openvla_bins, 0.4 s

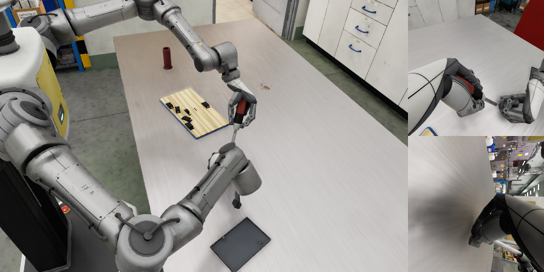R 80 106 1046, 34 5 94, -89 -31 34, 0, tips 19 45 122, 20 56 123, 7 48 70, -11 45 62. L 116 -45 1025, -27 95 14, -96 -25 -13, 19, tips 15 -31 134, 27 -66 134, 7 -66 135, -11 -47 60. Base. Camera 794, 0 -74 -67

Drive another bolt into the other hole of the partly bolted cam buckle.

128 128 128 128 128 128 0 128 128 128 128 128 128 128 128 128 128 128 128 134 103 125 128 128 128 10 128 129 127 128 128 128 128 128 128 128 128 128 128 128 128
